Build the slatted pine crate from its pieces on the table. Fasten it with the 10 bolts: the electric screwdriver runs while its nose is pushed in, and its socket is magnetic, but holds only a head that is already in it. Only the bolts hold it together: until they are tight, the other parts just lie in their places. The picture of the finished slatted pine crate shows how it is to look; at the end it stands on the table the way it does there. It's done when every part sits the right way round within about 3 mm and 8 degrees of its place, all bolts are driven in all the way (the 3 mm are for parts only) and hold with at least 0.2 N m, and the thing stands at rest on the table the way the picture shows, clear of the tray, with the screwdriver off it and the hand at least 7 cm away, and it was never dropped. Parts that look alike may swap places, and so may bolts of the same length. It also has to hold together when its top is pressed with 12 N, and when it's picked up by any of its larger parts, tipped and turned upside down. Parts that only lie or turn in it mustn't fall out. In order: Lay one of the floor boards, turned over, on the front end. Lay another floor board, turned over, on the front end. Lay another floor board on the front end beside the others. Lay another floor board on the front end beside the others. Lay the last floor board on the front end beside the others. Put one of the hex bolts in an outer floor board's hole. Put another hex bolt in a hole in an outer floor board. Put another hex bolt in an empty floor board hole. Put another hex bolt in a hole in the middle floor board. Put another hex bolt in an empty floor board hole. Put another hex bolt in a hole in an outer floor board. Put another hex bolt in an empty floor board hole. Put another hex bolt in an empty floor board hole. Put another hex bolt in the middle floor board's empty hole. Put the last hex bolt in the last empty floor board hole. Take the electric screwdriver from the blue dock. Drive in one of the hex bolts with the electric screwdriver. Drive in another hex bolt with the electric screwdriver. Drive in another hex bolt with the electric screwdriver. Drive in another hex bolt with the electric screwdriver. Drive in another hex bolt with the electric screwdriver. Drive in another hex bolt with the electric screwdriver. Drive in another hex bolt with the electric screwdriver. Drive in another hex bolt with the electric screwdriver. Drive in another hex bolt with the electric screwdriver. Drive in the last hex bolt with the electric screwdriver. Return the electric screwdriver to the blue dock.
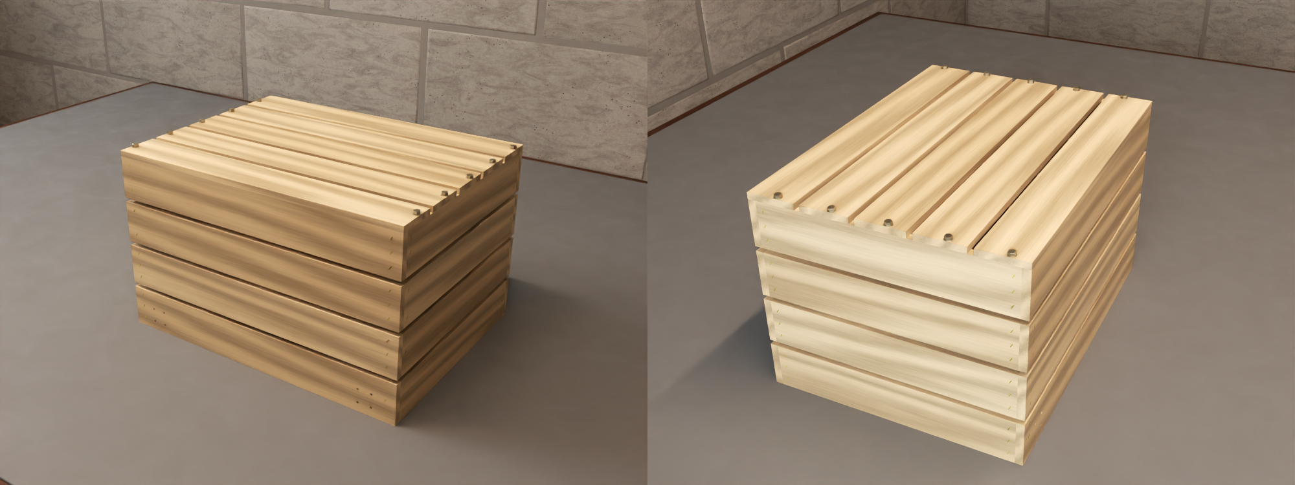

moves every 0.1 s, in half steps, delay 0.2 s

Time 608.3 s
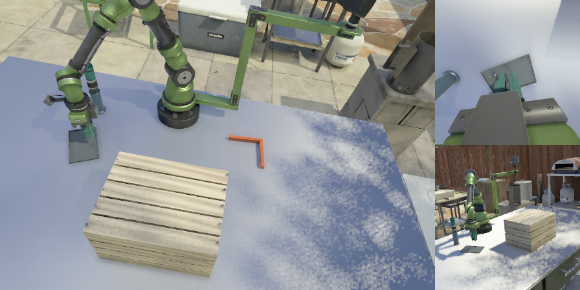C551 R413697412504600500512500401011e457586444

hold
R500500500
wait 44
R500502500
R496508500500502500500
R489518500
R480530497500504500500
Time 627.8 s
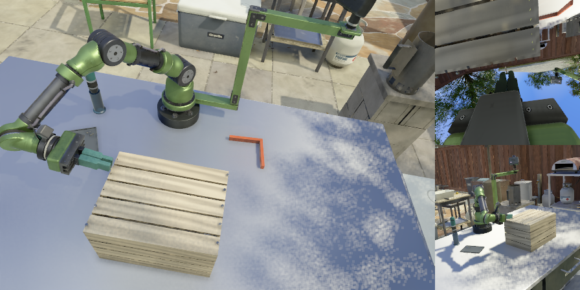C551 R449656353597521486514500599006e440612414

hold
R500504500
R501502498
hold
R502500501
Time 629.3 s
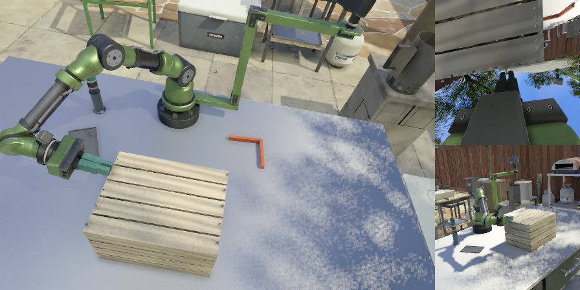C551 R449658352597521486514500599006e440613413

R501502498
R501502498
hold
hold
hold
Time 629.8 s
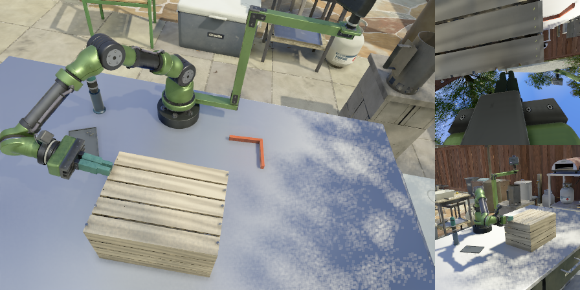C551 R449659352597521486514500599006e440613413

hold
hold
hold
hold
hold
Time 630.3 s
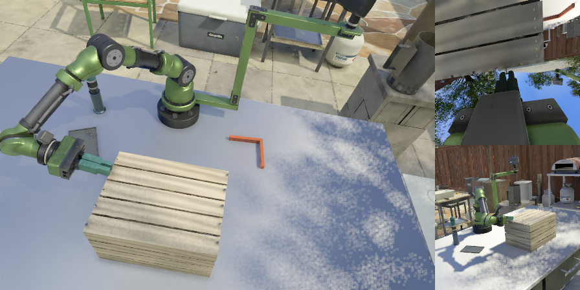C551 R449659352597521486514500599006e440613413

hold
hold
hold
R500500500500500500515
R500500500500500500505
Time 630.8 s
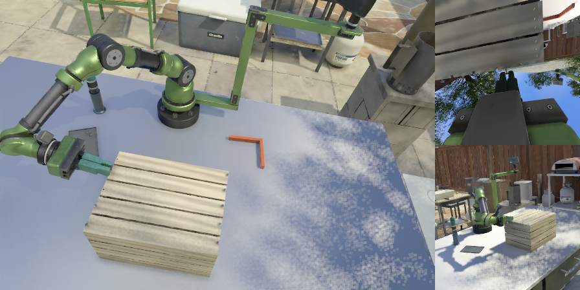C551 R449659352597521486514500599006e440613413

hold
hold
hold
hold
hold
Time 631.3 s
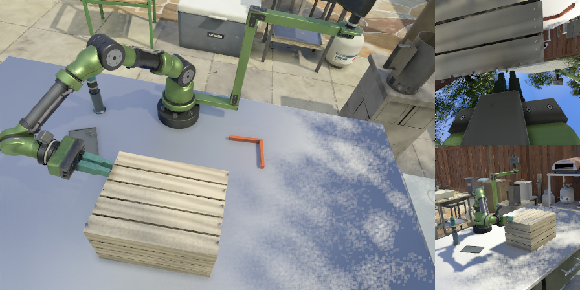C551 R449659352597521486514500599011e440613413

hold
hold
hold
hold
hold
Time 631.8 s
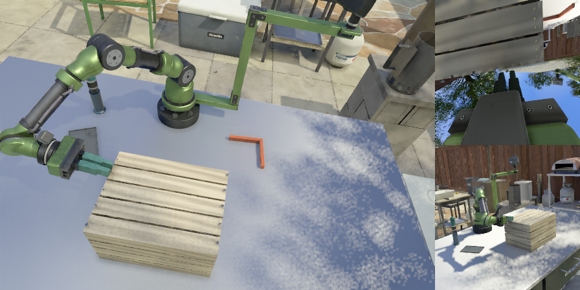C551 R449659352597521486514500599011e440613413

hold
hold
hold
hold
hold
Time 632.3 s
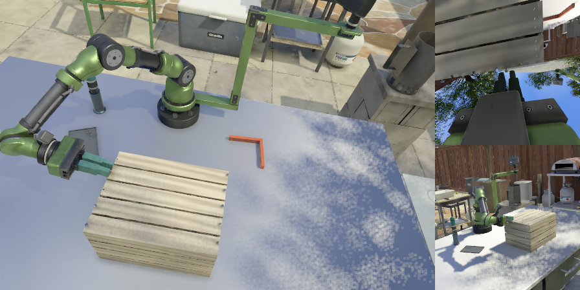C551 R449659352597521486514500599011e440613413

hold
hold
hold
hold
hold
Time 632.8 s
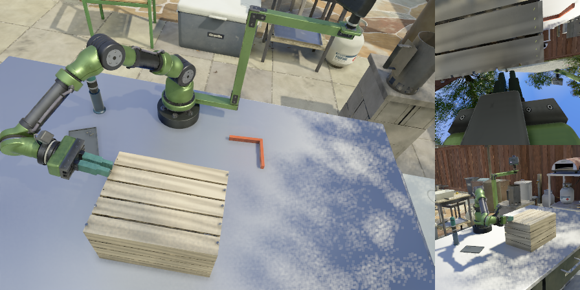C551 R449659352597521486514500599011e440613413

hold
hold
hold
hold
hold
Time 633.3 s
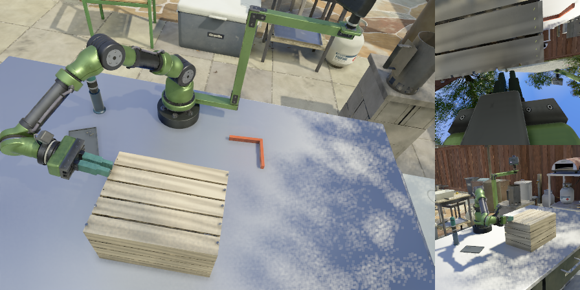C551 R449659352597521486514500599011e440613413

hold
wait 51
R500496500
R499490502502500501500
R494486504506504502500
R488488510509506505500
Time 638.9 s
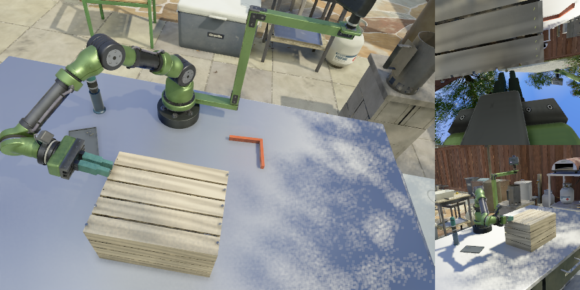C551 R449658352597521486514500599011e440613413

R477494517515512510500
R467500526522518515500
R457508535530524518500
R449520545537528520500
R445528550538532523500
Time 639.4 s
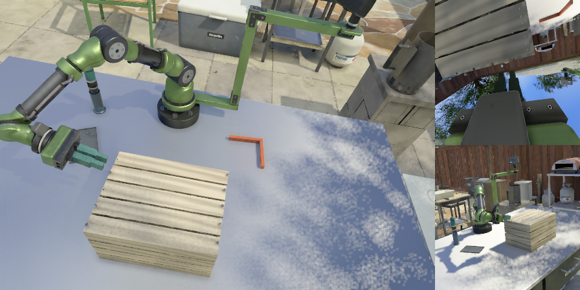C551 R444656356594529480523490597011e443608416

R446532552540534524500
R445532554541538522500
R447532557542540520500
R450532558542542520500
R454532560541544517500
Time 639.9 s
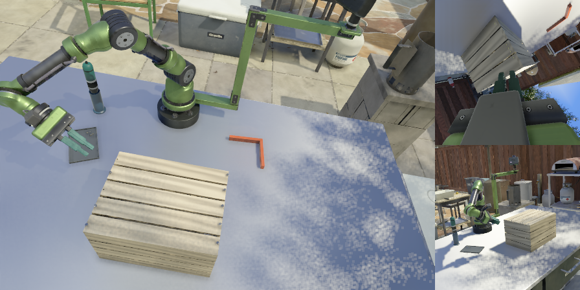C551 R430663369577556469555466576011e449600419

R457532563541546517500
R459532564541546517500
R463534565539548517500
R467534567537550516500
R470534568537552516500e535496485
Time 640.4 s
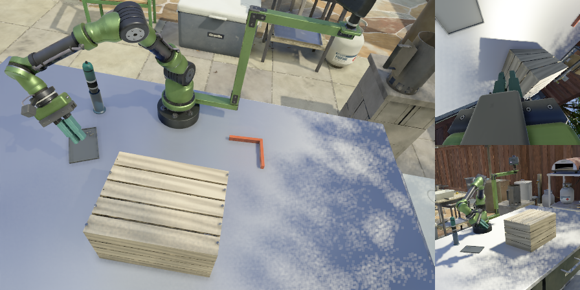C551 R418672386552579468585457531011e457595420

R471536570537552516500
R473536571537552516500
R477536573534554517500
R482534572532554516500
R485536569530552516500
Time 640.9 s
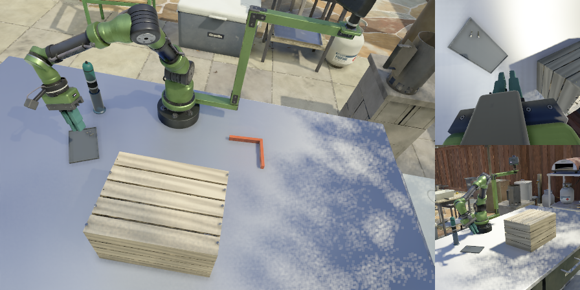C551 R410681404526594479592469474011e466595416

R488538560529546515500
R492540550523538513500
R495538537516528508500
R497534526512520507500
R499526515507512503500
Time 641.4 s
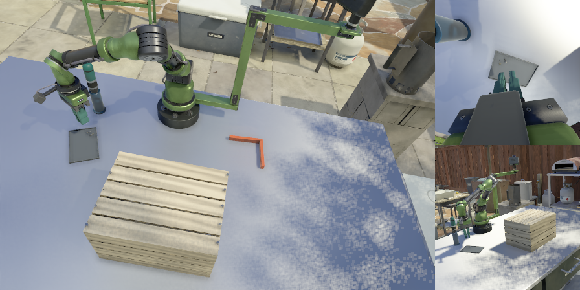C551 R406691421506600497572494431011e471602406

R500518504
R499510502
R500504500
hold
hold
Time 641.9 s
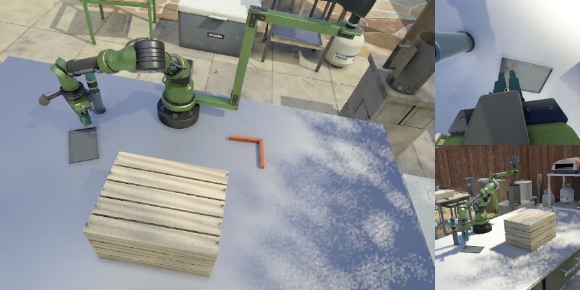C551 R405697425504600503565500424011e470607402

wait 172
R500502500
R495510496500502500500
R490520492500504500500
R483530487500506500500
R480538486499506502500
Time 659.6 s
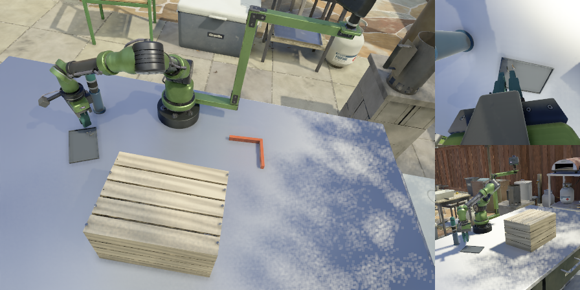C551 R405699425504600502565499424011e469607401

R485536490499504502500
R492528493500502500500
R497520497
R498516499
R502514501
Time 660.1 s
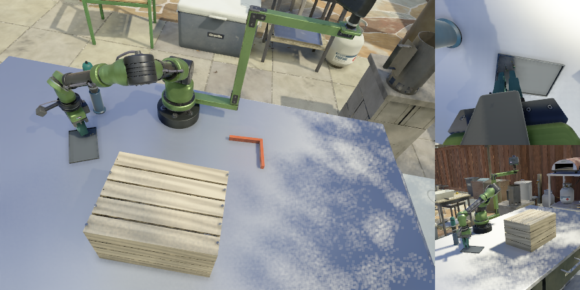C551 R401707422504600502562500421011e464614398

R502510501
R500506500
R500504500
R500502500
R500502500
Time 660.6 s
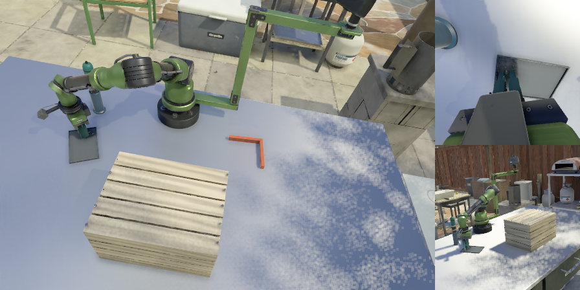C551 R401710422504600502562500421011e463616397

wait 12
R500502500500500500489
hold
hold
hold
hold
hold
hold
hold
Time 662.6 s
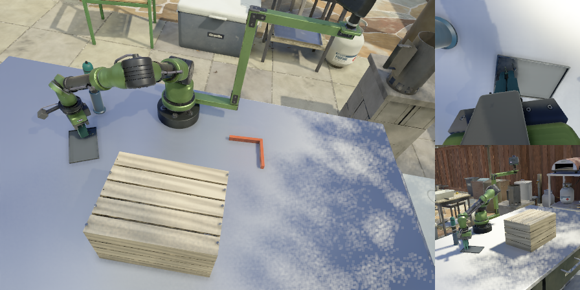C551 R401710422503600502562500421006e463616397

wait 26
R500500500
R500494500
R501482496
R502470488496496500500
R505460476490488503500
R508450462483482504500
R510442446476474506500
R516440429470466506500
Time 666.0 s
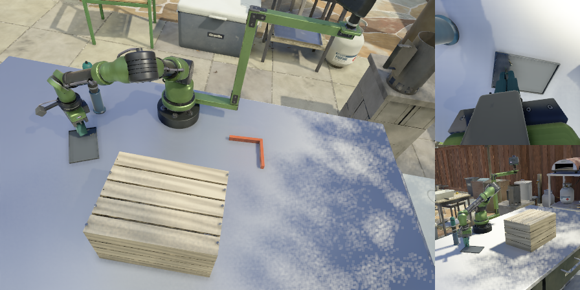C551 R402704419502600499565498424006e466611399

R522442419466462506500
R526444414461460507500e523450553
R530446413459460506500
R536446415459460506500
R542444417459460506500
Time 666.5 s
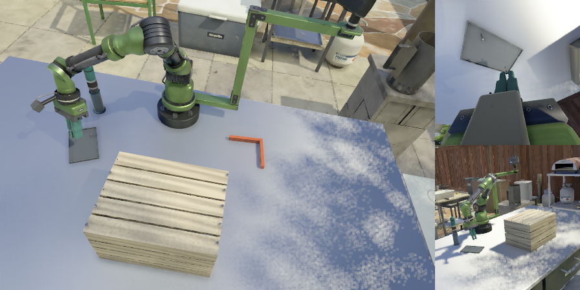C551 R406689400501596471585484450006e474596412

R545444421459460506500
R547444421460460504500
R550444423460462504500
R556446425459464502500
R561446429457464501500
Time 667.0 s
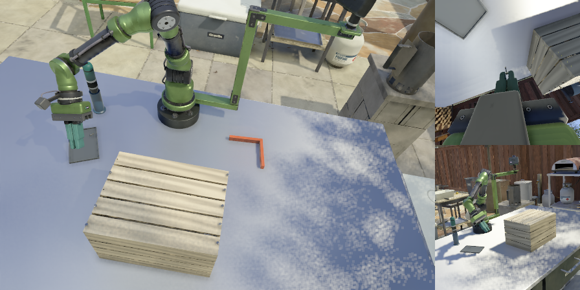C551 R418674378513579441597479493006e475588425

R562448431457464501500
R565446435458466499500
R570448439458466497500
R573452442458468497500
R569460447461472496500
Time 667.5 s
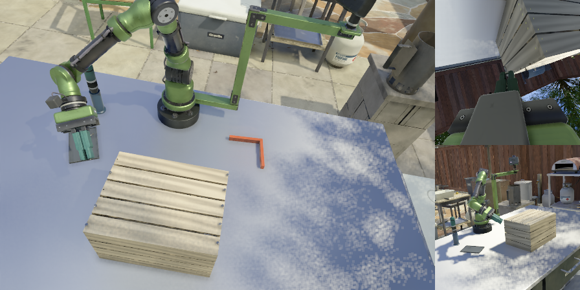C551 R434660359535553423593485532006e473587428

R558472458467476496500
R546488468474482497500
R534502478480488497500
R520510486488492498500
R509514493
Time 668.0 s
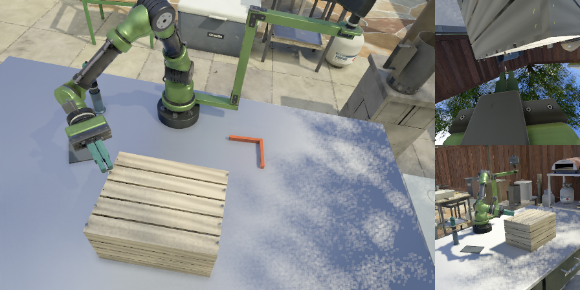C551 R451651346556525421582497557006e471589424

R503514497
hold
hold
hold
hold
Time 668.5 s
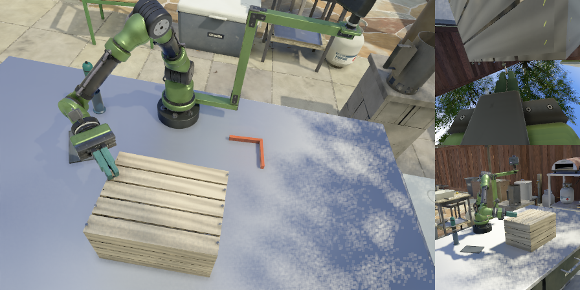C551 R453653344559520422580500560006e470591420

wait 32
R496502499
R489504494
R481508487
R474510479
R474512479
R482512485
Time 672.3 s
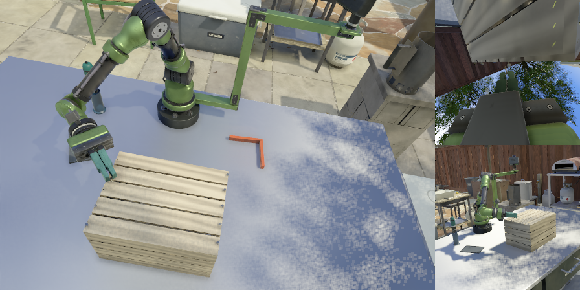C551 R451654343559521422580500560006e469593419

R492510493
R496508499e502508490
R500506500
R501506498
hold
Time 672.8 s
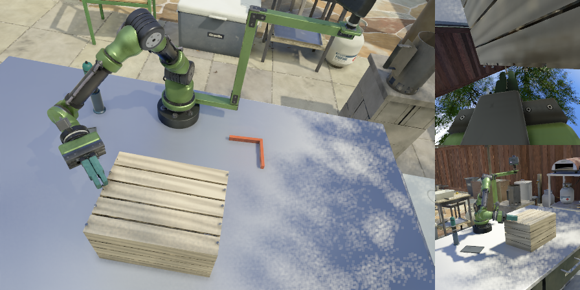C551 R447657340559521422580499560006e466596414

R498502499
hold
R503500499
R504500501
R501500503
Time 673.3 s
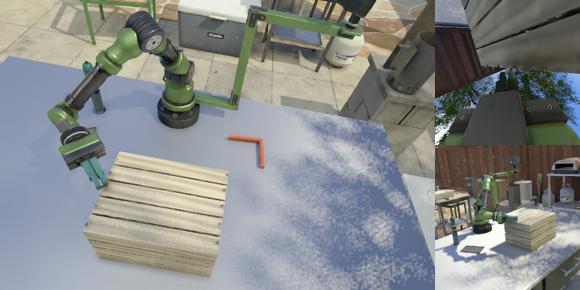C551 R447658339559521422580499560006e466597413

R499502502
R496502499
hold
R503500499
R504500500
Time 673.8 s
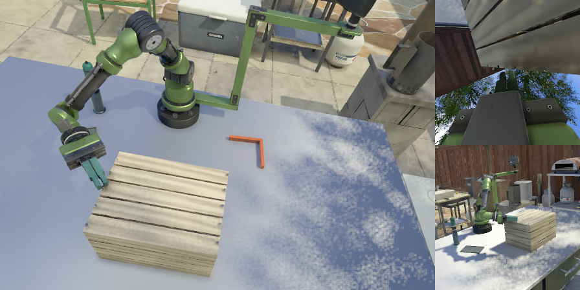C551 R447658339559521422580500560006e466597413

R501500503
hold
R500502500
hold
hold
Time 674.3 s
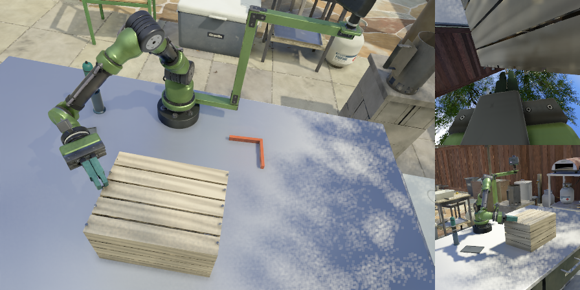C551 R447658340559521422580500560006e466597414

hold
hold
hold
hold
hold
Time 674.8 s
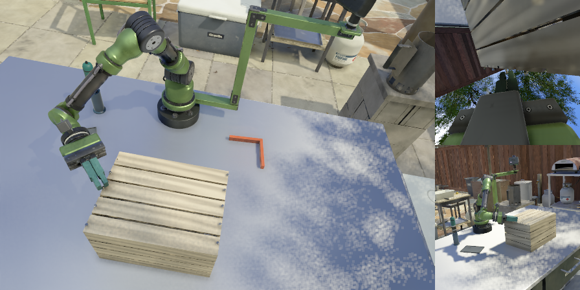C551 R447659339559521422580500560006e466597413

hold
hold
hold
hold
hold
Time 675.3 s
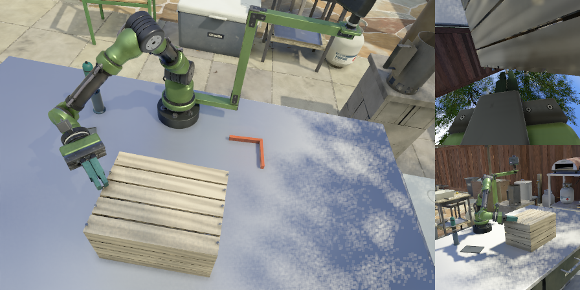C551 R447659339559521422580500560006e466597413

hold
R500502500500500500514
R500502500500500500505
hold
hold
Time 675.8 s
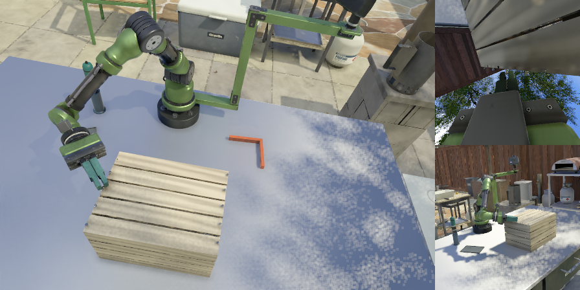C551 R447659339559521422580500560006e466597413

hold
hold
hold
hold
hold
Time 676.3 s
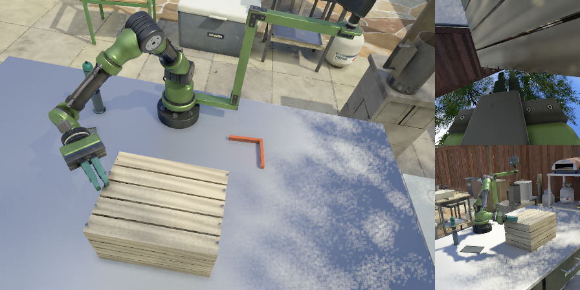C551 R447659339559521422580500560011e466597413

hold
hold
hold
hold
hold
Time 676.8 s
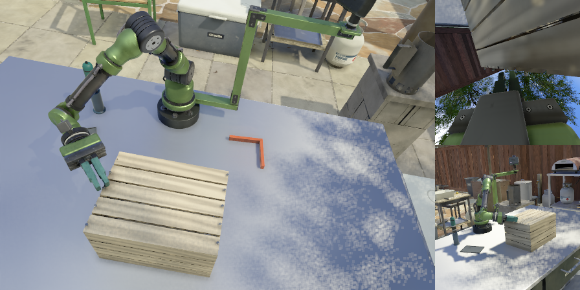C551 R447659339559521422580500560011e466597413

hold
hold
hold
hold
hold
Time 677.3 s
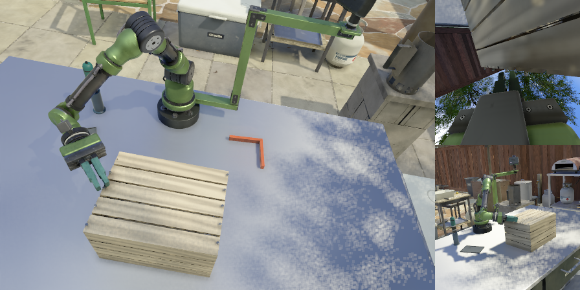C551 R447659339559521422580500560011e466597413

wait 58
R500496500
R500492500
R494488504502502501500
R485488511507504503500
R474492524515510506500
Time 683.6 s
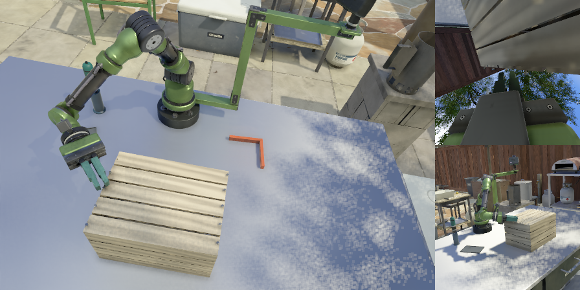C551 R447658339559521422580500560011e466597414

R465498536521514506500
R452508548529520507500
R441522561535524509500
R437532571540528508500
R438538575544530508500
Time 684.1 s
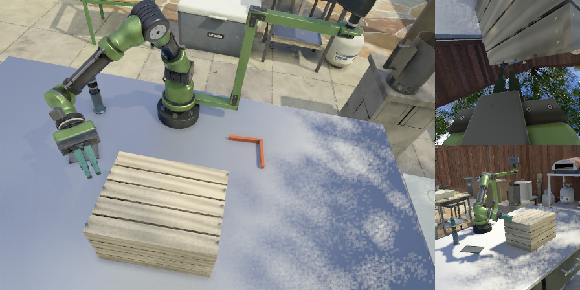C551 R439657347549536420586494550011e469592420

R440538580545532506500
R445538584543532505500
R449538585544532503500e519494505
R454540588544534502500
R460540590544534502500
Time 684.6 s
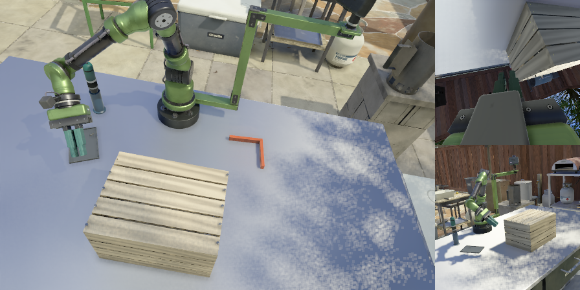C551 R423666368524568431597486520011e473588426

R464542591544534502500
R469544593543536499500
R475544595544536497500e512524456
R479544595544536497500
R484544594542536496500
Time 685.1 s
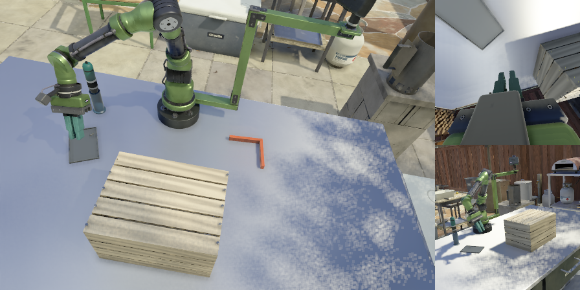C551 R412677393505591458598486482011e477588423

R491546586540534496500
R495548575534530496500
R499546559527524495500
R500542545520516497500
R501534526511510498500
